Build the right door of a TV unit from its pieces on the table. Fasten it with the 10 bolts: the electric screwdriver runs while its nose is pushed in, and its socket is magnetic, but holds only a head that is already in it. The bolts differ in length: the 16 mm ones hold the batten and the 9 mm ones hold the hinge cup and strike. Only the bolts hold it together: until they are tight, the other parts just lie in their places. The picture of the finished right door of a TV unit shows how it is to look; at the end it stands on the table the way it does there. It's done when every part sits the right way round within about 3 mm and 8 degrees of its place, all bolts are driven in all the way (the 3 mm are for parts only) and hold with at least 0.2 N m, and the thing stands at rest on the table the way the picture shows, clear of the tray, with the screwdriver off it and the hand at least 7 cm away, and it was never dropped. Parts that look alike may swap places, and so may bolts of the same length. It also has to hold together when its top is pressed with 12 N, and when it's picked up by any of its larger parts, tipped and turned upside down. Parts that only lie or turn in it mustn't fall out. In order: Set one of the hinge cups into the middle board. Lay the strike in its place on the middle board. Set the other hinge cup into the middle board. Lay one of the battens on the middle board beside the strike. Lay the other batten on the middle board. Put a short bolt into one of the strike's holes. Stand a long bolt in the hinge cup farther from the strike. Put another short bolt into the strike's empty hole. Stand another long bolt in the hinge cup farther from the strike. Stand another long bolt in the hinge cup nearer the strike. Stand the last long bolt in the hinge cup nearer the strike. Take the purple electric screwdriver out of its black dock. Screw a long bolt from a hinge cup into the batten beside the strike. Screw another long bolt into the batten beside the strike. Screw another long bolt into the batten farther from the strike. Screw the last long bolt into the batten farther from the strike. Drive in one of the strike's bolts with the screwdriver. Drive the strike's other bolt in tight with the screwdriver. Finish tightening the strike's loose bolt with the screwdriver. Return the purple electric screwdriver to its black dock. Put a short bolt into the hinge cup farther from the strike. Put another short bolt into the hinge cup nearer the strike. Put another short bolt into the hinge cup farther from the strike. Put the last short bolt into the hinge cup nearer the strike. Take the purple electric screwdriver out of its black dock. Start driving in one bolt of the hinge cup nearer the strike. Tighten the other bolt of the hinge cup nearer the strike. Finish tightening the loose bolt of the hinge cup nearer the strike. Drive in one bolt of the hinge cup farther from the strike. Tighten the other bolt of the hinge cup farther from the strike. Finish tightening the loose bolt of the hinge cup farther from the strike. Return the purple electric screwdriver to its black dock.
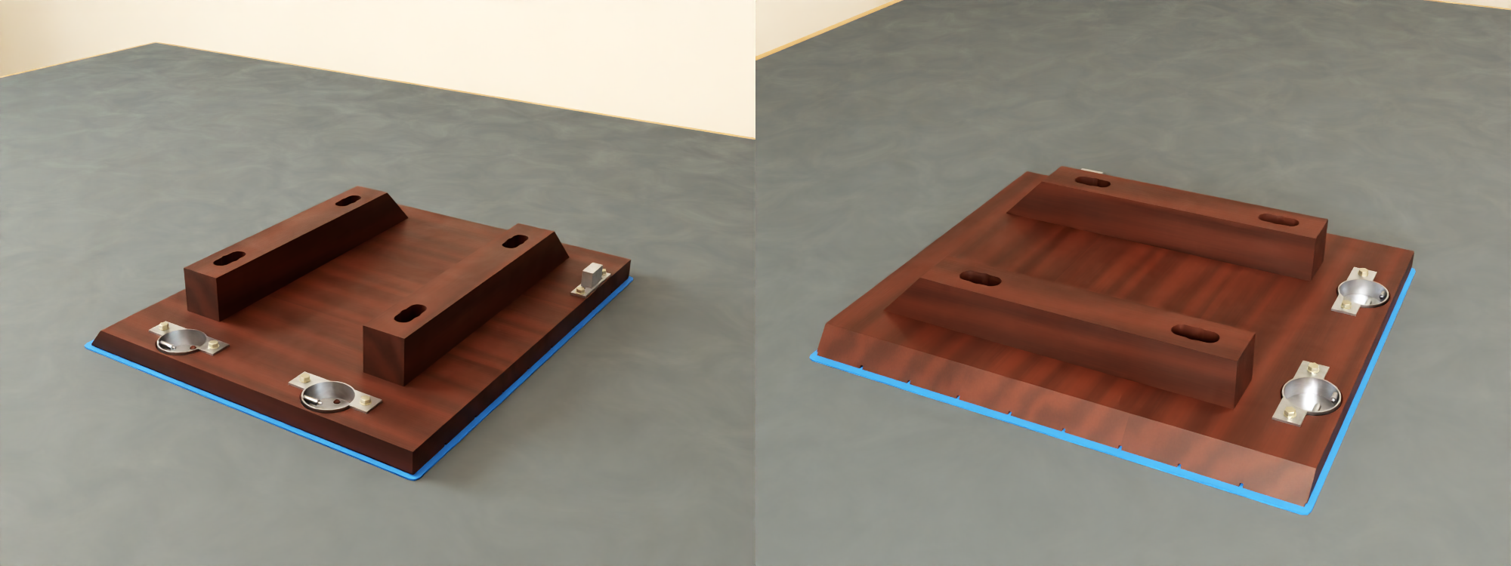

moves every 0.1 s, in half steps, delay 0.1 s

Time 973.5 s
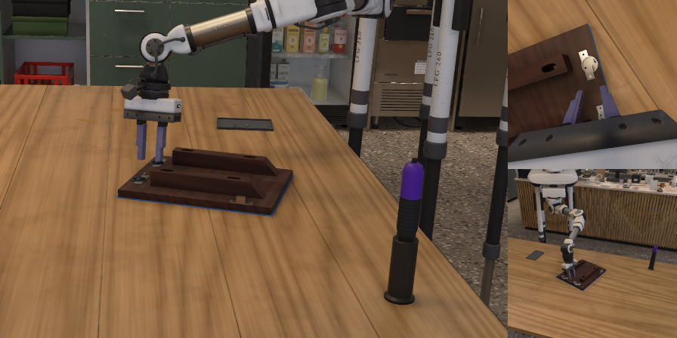C519 R452640671497599483405503531030e538556697

R515478560516536494500
R515480560516534492500
R515480558516534490500
R515482558516536490500
R513482556514536490500
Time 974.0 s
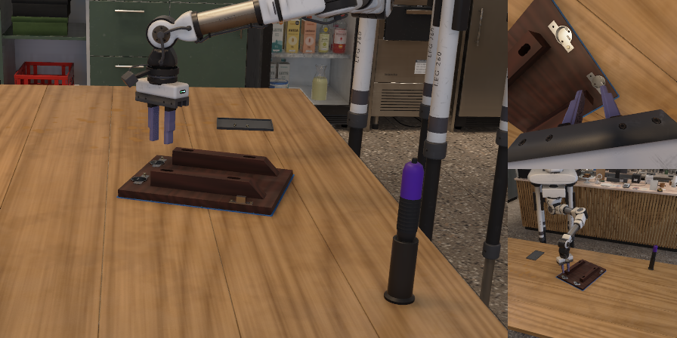C519 R456635686501600497420502560030e543553695

R513480556514536488500
R515480558512536486500
R517482558512534486500
R515484558510534486500
R515488558510536486500
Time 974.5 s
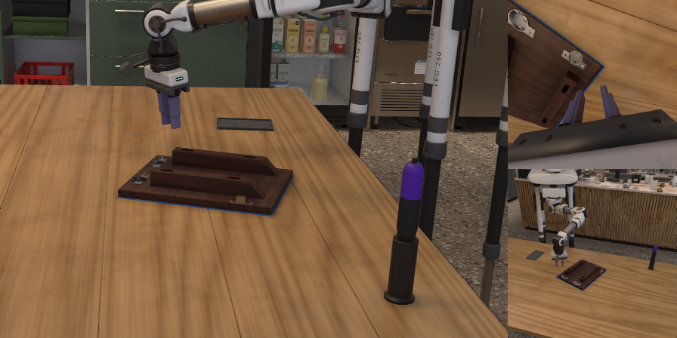C519 R460630701512599507444501583030e541552696

R517490560510536486500
R519490560508534484500
R521490560506534484500
R523492558506536482500
R523494556504536482500
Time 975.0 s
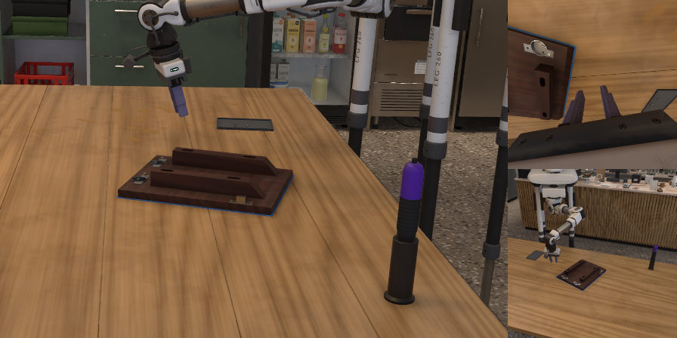C519 R465627717528596507473501596030e536551699

R521496556504536482500
R523500556502536484500
R523504558502534484500
R525506557500534482500
R525508559498536482500
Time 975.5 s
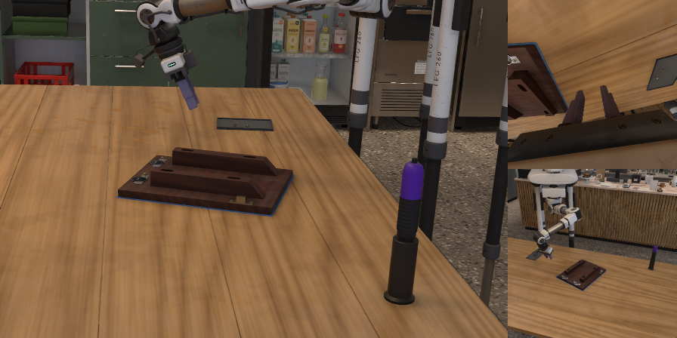C519 R471626731543590498505500600030e528550703

R525510557498536484500
R525512557496534484500
R523516558496534484500
R525518557494536484500
R527518557494536484500e451494545
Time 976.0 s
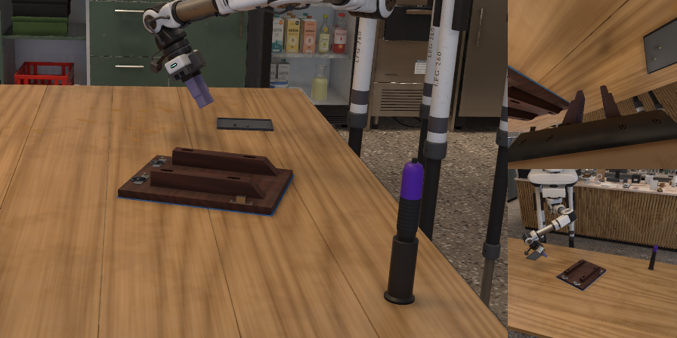C519 R477629746552583479537500593030e518552710

R531518557492536484500e445478557
R531516559490534486500
R529518561490534486500
R529522561490536486500
R529524561490536488500e448502577
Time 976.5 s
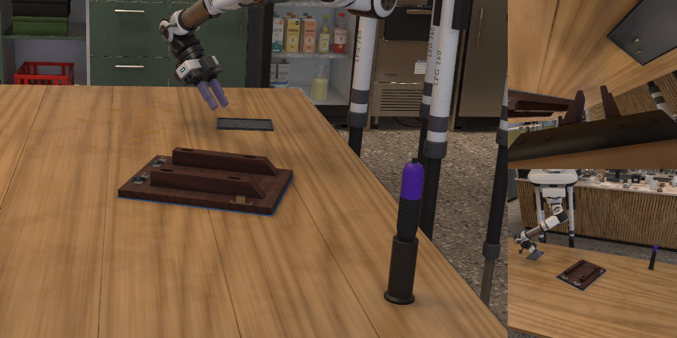C519 R485634762552573456564500577030e505551724

R531524563488534488500e446492591
R533522563486534490500
R535520559486536490500
R533520555488536490500
R529516553488534492500
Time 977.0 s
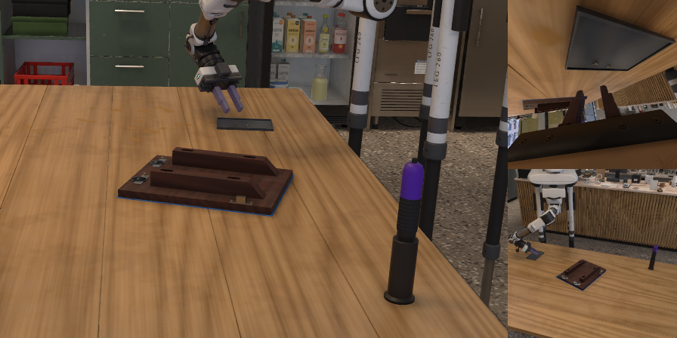C519 R494640778541561432585500552030e492553746

R523514544488526494500e476510581
R515510532490520496500e482490574
R506504518
R502502508500504500500
hold
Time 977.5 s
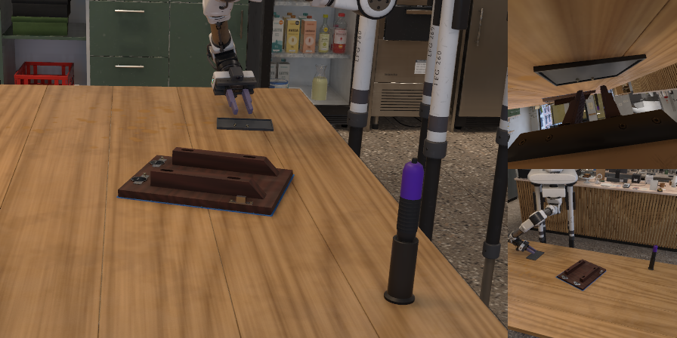C519 R499643788528553420595500532030e486555764

R500500500
hold
hold
hold
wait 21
R502504496500500500490
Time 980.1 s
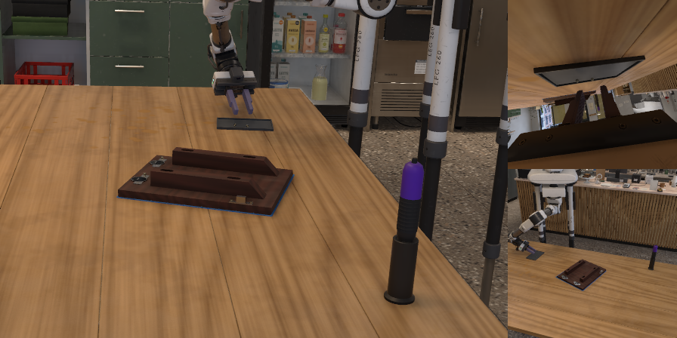C519 R499643788527553420595500532030e486556764

R504512486
R508518478500500500483
R509524472
R509522474
R508518478e502502492
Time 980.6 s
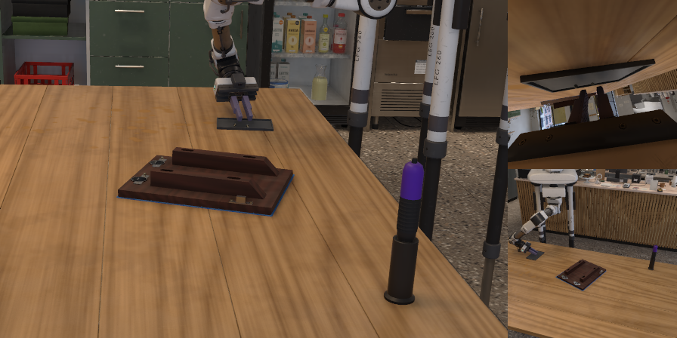C519 R501647783527553420595500532013e487557761

R508512484
R506508488
R504506494
hold
hold
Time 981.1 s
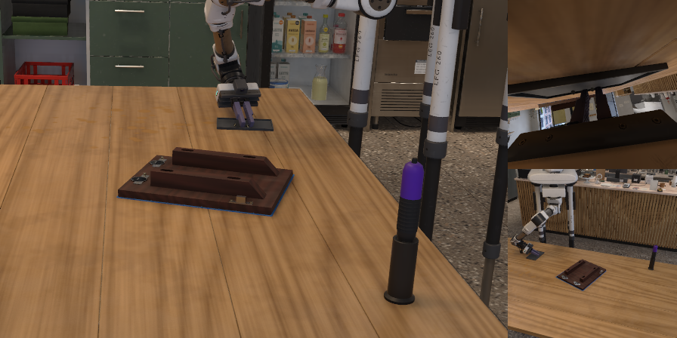C519 R502649780527553420595500532013e487558760

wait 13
R500502500500500500487
hold
hold
hold
hold
hold
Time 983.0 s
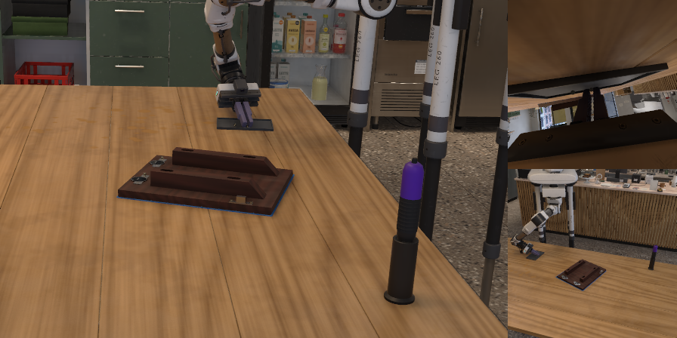C519 R502649780527553420595500532006e487558760

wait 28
R500496500
R500484498
R500462498
R498438500
R490430490504492502500
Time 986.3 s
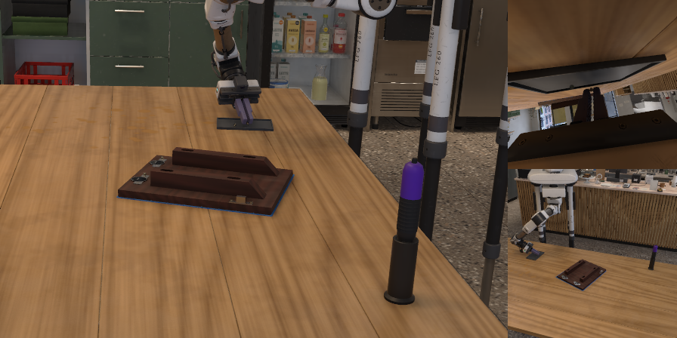C519 R502646780527553420595500532006e487555759

R477446468510480504500
R467468451514470506500
R463486445516468508500
R461494447516468510500
R463496445516468512500
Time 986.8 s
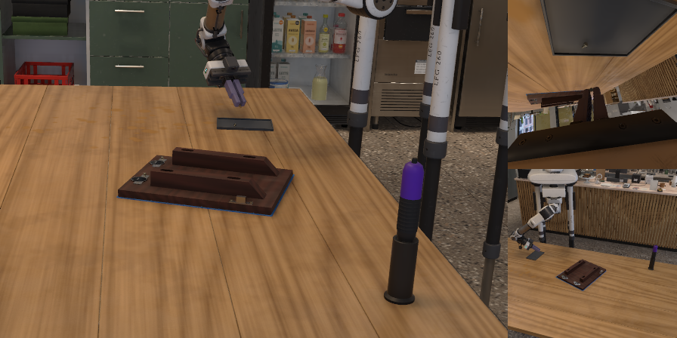C519 R496634771538562431587500549006e495543743

R465498445516468512500
R465498445514468514500
R465500447514468514500
R465502445514468516500e551516435
R465502443512468516500
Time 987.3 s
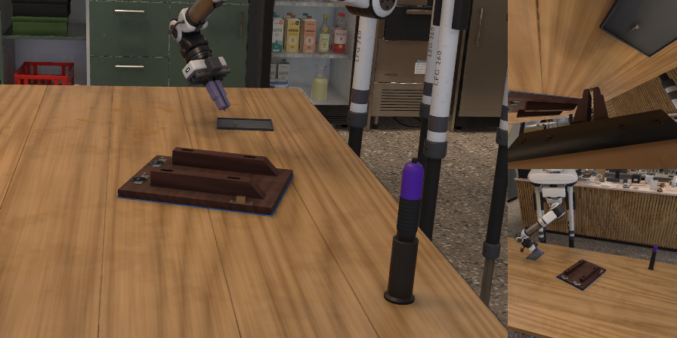C519 R486633757548575454570500572006e506540726

R465500443510468516500
R465496445510468518500
R469500445510468518500
R469502445508468518500
R467502445508468520500
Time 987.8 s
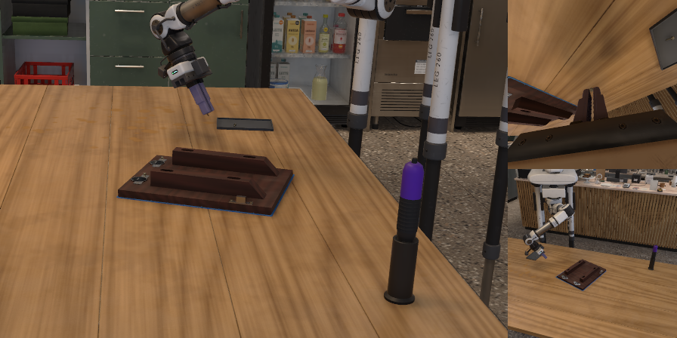C519 R477633743546586476546500589006e518542713

R467500443506468520500
R467502439504468522500
R467502437504470522500
R465502433504470522500
R466500429503470524500
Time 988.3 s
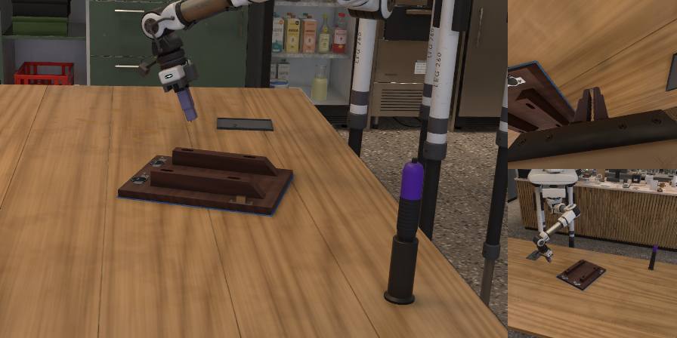C519 R468634727534594494518500598006e528544705

R470498429501472526500
R474498427499472526500
R476502424499472526500
R478504418499474526500
R480502412497476528500
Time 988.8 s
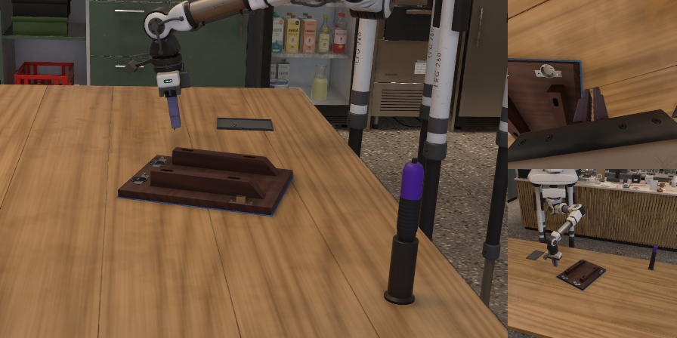C519 R461633708513599501492500600006e538546699

R480500408495476530500
R482502406493476530500e540502485
R486514416493478524500
R489536440494484516500
R493552468496492510500
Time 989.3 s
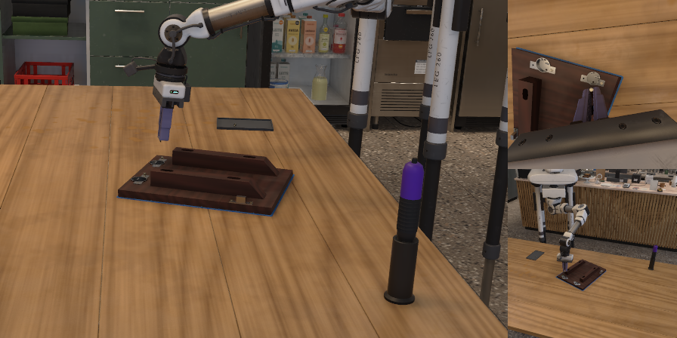C519 R456635685489599497471500596006e548548695

R498546486
R502528496
hold
R500504502
hold
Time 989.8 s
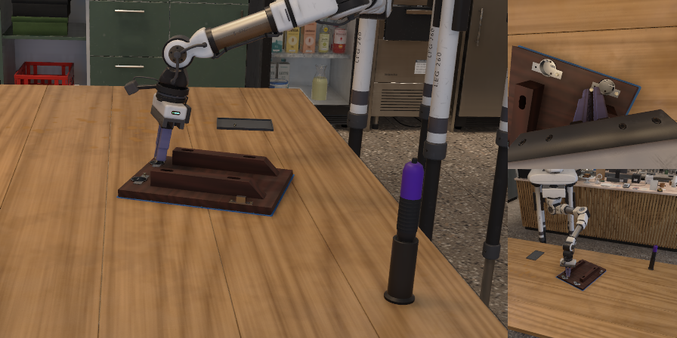C519 R455644680484599495467500594006e548553694

hold
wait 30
R500502502498500502500
R498504504498500504500
R498506506496500504500
R498506504498500504500
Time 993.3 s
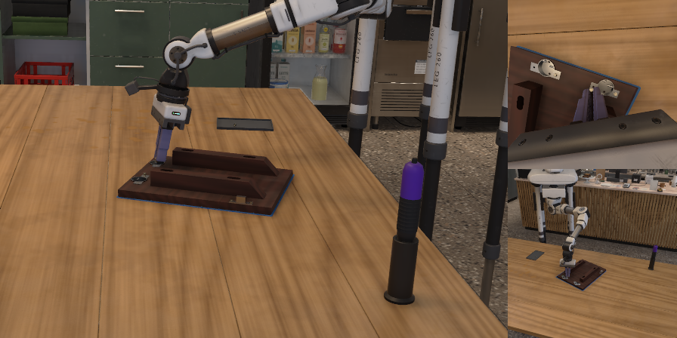C519 R455644681483598494467500595006e549553694

R500506502
hold
R500504500
R498504500
hold
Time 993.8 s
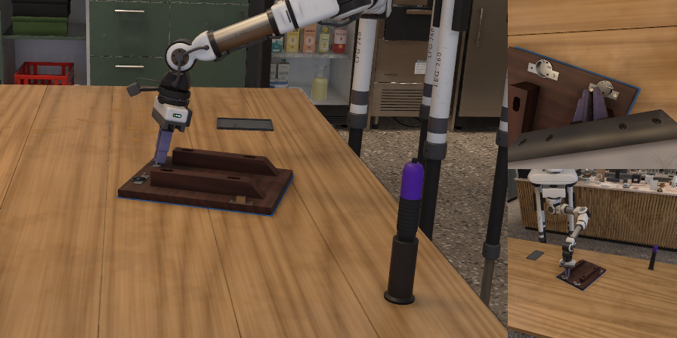C519 R455645682481598493467500595006e549554693

hold
R500500500
R500502502
hold
R498502502
R498500498
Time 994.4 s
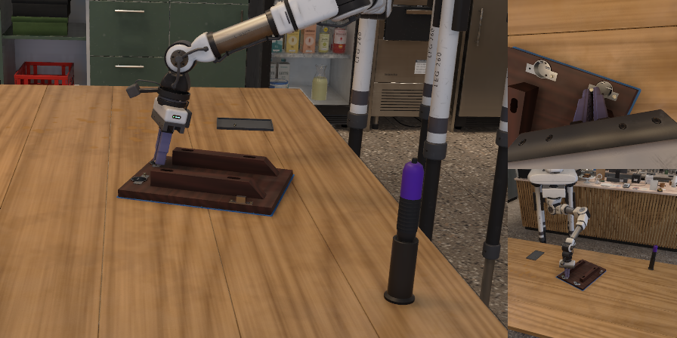C519 R454646682481598493467500595006e549554693

R498502498
R500504500
hold
hold
R498504500
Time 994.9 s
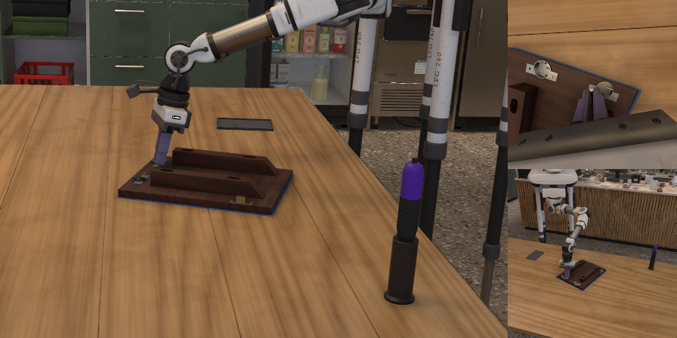C519 R454646682482598493467500595006e549554693

hold
hold
R498502500
hold
hold
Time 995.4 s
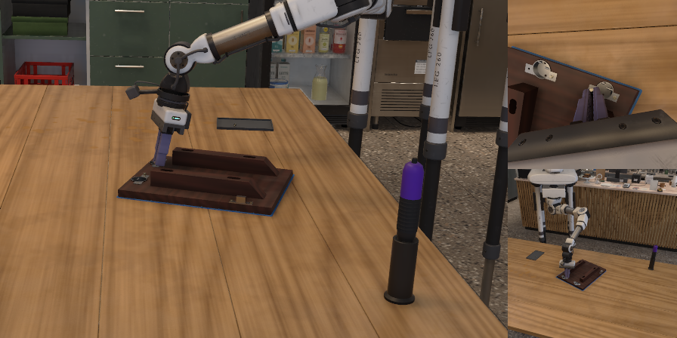C519 R454647682482598493467500595006e549554693

R500502500
R500504500
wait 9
R500502500500500500515
R500502500500500500512
hold
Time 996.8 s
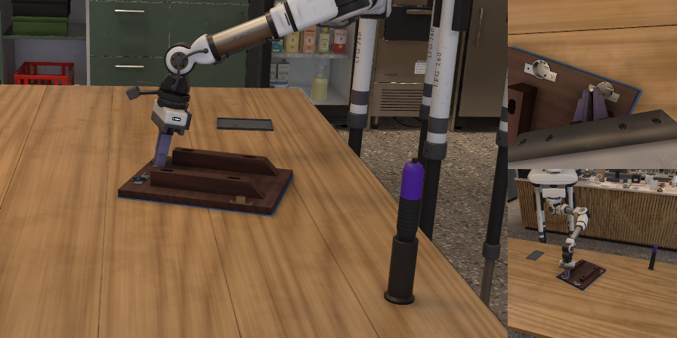C519 R454647682482598493467500594006e549555693

hold
hold
R498502500
hold
hold
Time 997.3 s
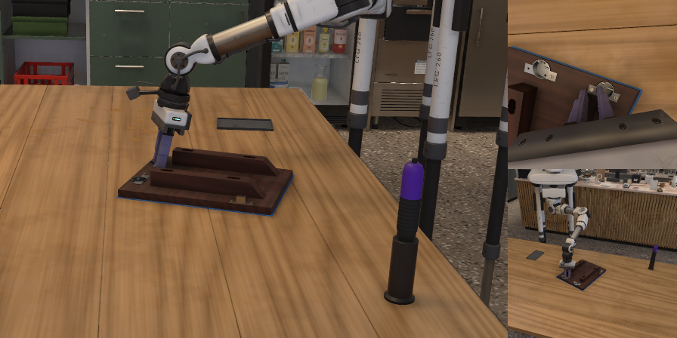C519 R454647682482598493467500595018e549555693

hold
hold
hold
hold
hold
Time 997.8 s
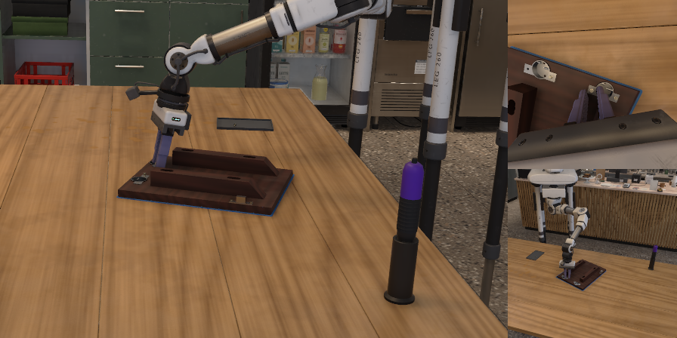C519 R454647682482598493467500595018e548555693

hold
hold
hold
hold
hold
